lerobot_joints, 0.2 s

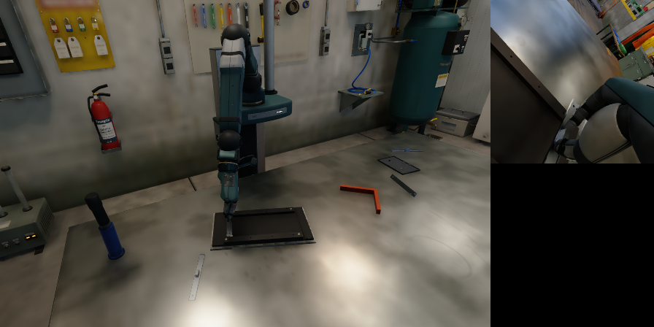R joints 34 50 99 -9 -13, 577 -336 66, -3 -15 -99, 92 -39 3, 5, tips 15 33 124, 16 61 125, 7 45 63. Torso joints 645. Base. Camera 1212 -543 600, -81 35 -47, 42 91 -5
{"j1.pos": 33.6, "j2.pos": 50.1, "j3.pos": 99.4, "j4.pos": -8.7, "j5.pos": -13.4, "grip.pos": 5, "thumb_x.pos": 14.9, "thumb_y.pos": 32.9, "thumb_z.pos": 123.9, "index_x.pos": 15.8, "index_y.pos": 60.8, "index_z.pos": 124.9, "middle_x.pos": 6.6, "middle_y.pos": 44.7, "middle_z.pos": 62.6, "t1.pos": 645.4, "forward.pos": 0.0, "left.pos": 0.0, "turn_left.pos": 0.0}

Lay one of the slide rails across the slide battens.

{"j1.pos": 33.7, "j2.pos": 51.4, "j3.pos": 99.3, "j4.pos": -9.9, "j5.pos": -13.5, "grip.pos": 0, "thumb_x.pos": 16.0, "thumb_y.pos": 41.9, "thumb_z.pos": 121.7, "index_x.pos": 17.4, "index_y.pos": 52.0, "index_z.pos": 122.1, "middle_x.pos": 6.6, "middle_y.pos": 44.8, "middle_z.pos": 62.7, "t1.pos": 645.4, "forward.pos": 0.0, "left.pos": 0.0, "turn_left.pos": 0.0}
